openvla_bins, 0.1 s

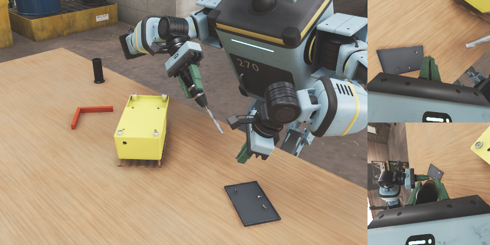R 27 -88 975, 28 89 -36, -59 45 67, 32. L 152 90 927, -30 64 71, 8 -73 68, 2. Base. Camera 656, 0 -86 -51

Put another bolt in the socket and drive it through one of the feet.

128 128 128 128 128 128 0 125 123 131 124 141 151 12 128 128 128
